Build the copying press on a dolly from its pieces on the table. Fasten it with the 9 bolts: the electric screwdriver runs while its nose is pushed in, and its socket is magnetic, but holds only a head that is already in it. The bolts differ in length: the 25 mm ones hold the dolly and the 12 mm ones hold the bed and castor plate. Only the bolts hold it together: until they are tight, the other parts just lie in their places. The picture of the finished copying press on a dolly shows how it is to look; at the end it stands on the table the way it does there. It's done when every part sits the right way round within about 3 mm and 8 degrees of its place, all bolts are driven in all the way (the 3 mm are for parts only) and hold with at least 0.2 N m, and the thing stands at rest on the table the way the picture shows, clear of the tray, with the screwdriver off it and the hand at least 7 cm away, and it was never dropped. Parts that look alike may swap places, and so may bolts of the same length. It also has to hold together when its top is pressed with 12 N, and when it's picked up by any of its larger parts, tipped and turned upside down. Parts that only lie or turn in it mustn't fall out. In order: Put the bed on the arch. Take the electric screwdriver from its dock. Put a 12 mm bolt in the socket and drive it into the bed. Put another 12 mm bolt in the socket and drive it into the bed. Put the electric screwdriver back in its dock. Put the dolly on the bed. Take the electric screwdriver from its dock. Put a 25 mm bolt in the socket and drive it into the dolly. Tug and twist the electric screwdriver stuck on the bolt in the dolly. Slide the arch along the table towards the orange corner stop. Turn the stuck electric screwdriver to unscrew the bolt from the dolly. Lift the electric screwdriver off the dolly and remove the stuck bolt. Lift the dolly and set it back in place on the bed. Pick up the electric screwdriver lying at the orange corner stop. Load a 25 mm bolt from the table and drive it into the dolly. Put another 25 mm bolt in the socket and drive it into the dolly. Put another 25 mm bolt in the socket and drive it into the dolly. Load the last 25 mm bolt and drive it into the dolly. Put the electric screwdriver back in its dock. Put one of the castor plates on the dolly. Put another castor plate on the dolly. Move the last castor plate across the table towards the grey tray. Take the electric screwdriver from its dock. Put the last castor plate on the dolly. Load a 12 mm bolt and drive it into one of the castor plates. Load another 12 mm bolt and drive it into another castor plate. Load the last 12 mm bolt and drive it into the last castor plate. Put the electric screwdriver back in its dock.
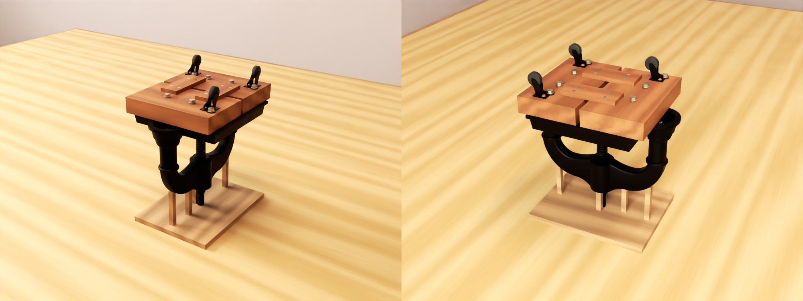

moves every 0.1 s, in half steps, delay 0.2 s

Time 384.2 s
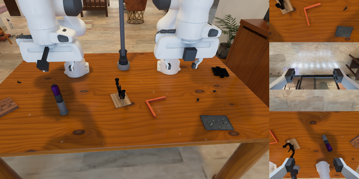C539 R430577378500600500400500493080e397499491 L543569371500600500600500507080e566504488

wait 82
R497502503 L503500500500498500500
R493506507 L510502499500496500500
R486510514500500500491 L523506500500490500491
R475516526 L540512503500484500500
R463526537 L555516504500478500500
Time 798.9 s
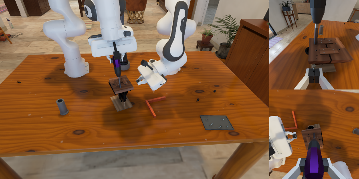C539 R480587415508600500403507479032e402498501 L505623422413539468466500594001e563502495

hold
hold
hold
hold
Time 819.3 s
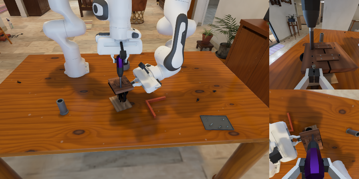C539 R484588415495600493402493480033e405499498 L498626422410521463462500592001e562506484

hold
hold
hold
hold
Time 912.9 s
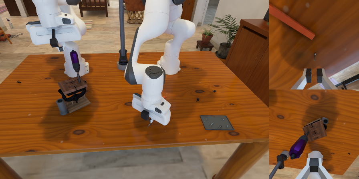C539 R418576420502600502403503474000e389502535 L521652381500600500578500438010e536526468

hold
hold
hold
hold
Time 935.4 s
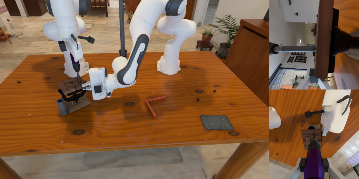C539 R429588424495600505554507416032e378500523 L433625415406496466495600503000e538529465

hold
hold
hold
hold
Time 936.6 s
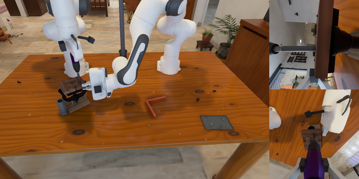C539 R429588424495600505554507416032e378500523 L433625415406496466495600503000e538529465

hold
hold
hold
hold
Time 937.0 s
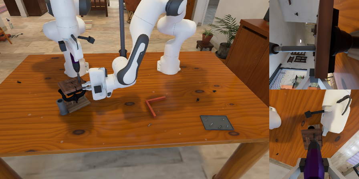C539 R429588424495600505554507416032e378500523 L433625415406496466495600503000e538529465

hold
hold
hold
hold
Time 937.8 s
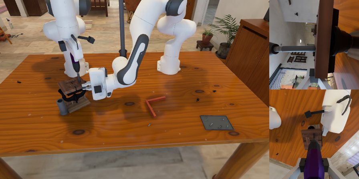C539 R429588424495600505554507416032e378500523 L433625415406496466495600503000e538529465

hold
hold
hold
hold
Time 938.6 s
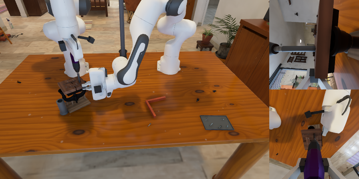C539 R429588424495600505554507416032e378500523 L433625415406496466495600503000e538529465

hold
hold
hold
hold
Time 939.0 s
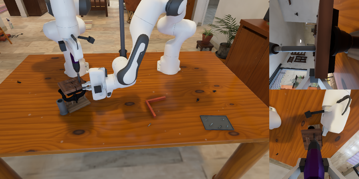C539 R429588424495600505554507416032e378500523 L433625415406496466495600503000e538529465

hold
hold
hold
hold
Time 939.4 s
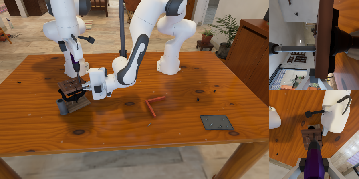C539 R429588424495600505554507416032e378500523 L433625415406496466495600503000e538529465

R500500500
hold
hold
hold
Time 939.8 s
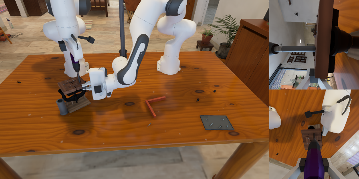C539 R429588424495600505554507416032e378500523 L433625415406496466495600503000e538529465

hold
hold
hold
hold
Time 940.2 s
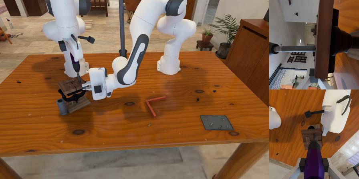C539 R429588424495600505554507416032e378500523 L433625415406496466495600503000e538529465

hold
hold
hold
hold
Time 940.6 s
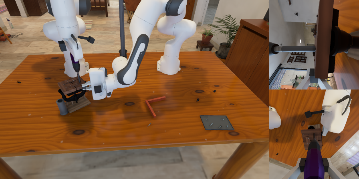C539 R429588424495600505554507416032e378500523 L433625415406496466495600503000e538529465

hold
hold
hold
hold
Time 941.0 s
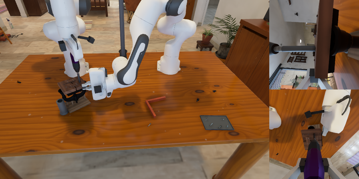C539 R429588424495600505554507416032e378500523 L433625415406496466495600503000e538529465

hold
hold
hold
hold
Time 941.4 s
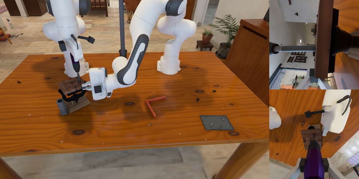C539 R429588424495600505554507416032e378500523 L433625415406496466495600503000e538529465

hold
hold
hold
hold
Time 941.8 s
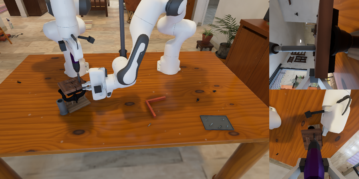C539 R429588424495600505554507416032e378500523 L433625415406496466495600503000e538529465

hold
hold
hold
hold
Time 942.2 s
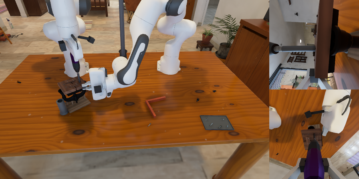C539 R429588424495600505554507416032e378500523 L433625415406496466495600503000e538529465

hold
hold
hold
R500502500
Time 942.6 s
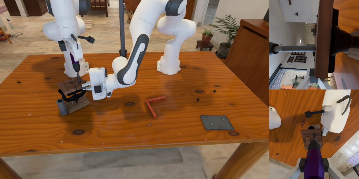C539 R429588424495600505554507416032e378500523 L433625415406496466495600503000e538529465

R500504500
R500506500
R500506500
R500508500
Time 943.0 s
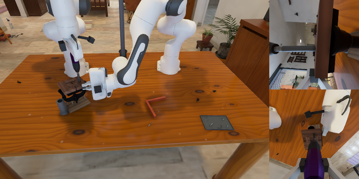C539 R429588424495600505554507416032e378500523 L433625415406496466495600503000e538529465

R500510500 L499500501
R500510500
hold
R500510500
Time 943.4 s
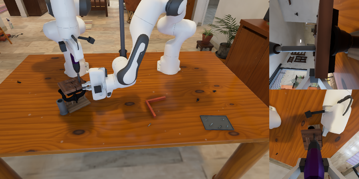C539 R429589424495600505555507417032e378500522 L432625415406496466495600503000e538529465

hold
R500500500500500500500
hold
hold
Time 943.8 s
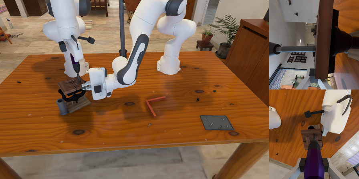C539 R429589424495600505554507416032e378500523 L432625415406496466495600503000e538529465

hold
hold
hold
hold
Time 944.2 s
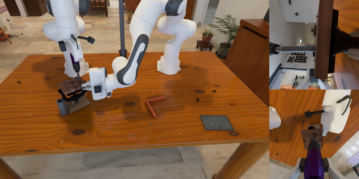C539 R429588424495600505554507416032e378500523 L432625415406496466495600503000e538529465

hold
hold
hold
hold
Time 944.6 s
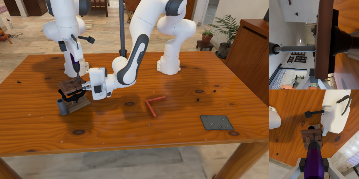C539 R429588424495600505554507416032e378500523 L432625415406496466495600503000e538529465

hold
hold
hold
hold
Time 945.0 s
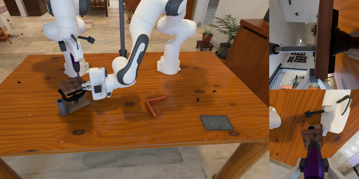C539 R429588424495600505554507416032e378500523 L432625415406496466495600503000e538529465

hold
hold
hold
hold
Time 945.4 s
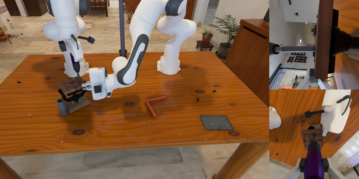C539 R429588424495600505554507416032e378500523 L432625415406496466495600503000e538529465

hold
hold
hold
hold
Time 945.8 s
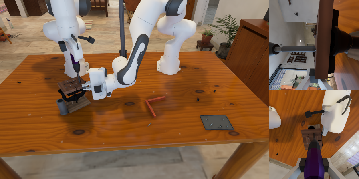C539 R429588424495600505554507416032e378500523 L432625415406496465495600503000e538529465

hold
hold
hold
R500504500
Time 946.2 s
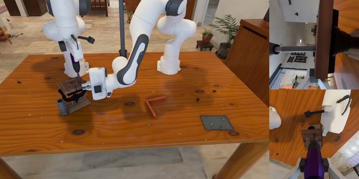C539 R429588424495600505554507416032e378500523 L432625415406496466495600503000e538529465

hold
hold
hold
hold
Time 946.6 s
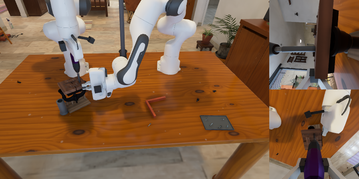C539 R429588424495600505554507416032e378500523 L432625415406496466495600503000e538529465

hold
hold
hold
hold
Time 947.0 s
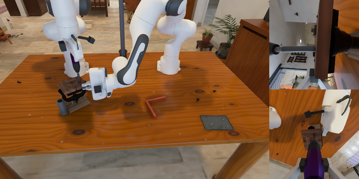C539 R429588424495600505554507416032e378500522 L432625415406496466495600503000e538529465

hold
hold
hold
hold
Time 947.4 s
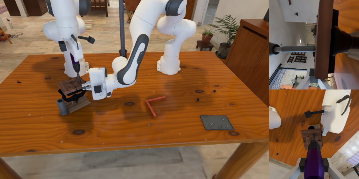C539 R429588424495600505554507416032e378500522 L432625415406496466495600503000e538529465

hold
hold
hold
hold
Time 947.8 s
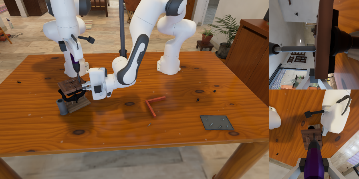C539 R429588424495600505554507416032e378500523 L432625415406496466495600503000e538529465

hold
hold
hold
hold
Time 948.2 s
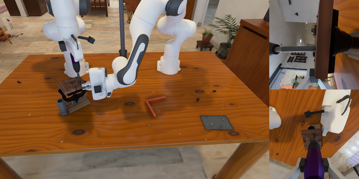C539 R429588424495600505554507416032e378500523 L432625415406496466495600503000e538529465

hold
hold
hold
hold
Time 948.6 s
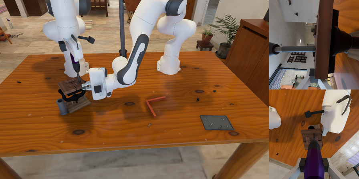C539 R429588424495600505554507416032e378500523 L432625415406496466495600503000e538529465

hold
hold
hold
hold
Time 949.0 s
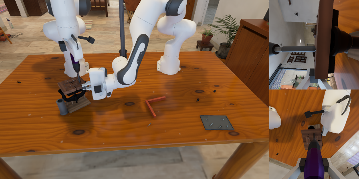C539 R429588424495600505554507416032e378500523 L432625415406496466495600503000e538529465

R500504500
R500506500
hold
R499506499
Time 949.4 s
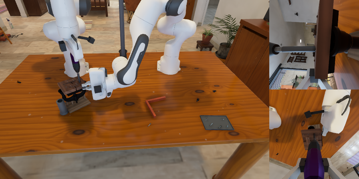C539 R429588424495600505554507416032e378500522 L432625415406496466495600503000e538529465

hold
L497500500
R500506500
hold
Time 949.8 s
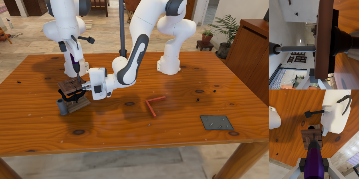C539 R429589424495600505554507416032e378500522 L432625415406496466495600503000e538529465

hold
R500508500
hold
R499508499
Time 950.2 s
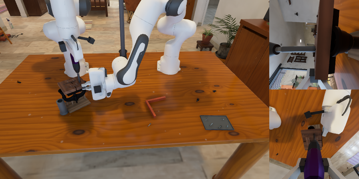C539 R429589424495600505554507416032e378500522 L432625415406496465495600503000e538529465

hold
hold
R499510499
hold
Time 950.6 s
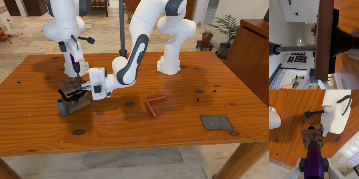C539 R429589423495600505554507416032e378500522 L432625415406496465495600503000e538529465

hold
R499512501
R500512500499502501500
hold
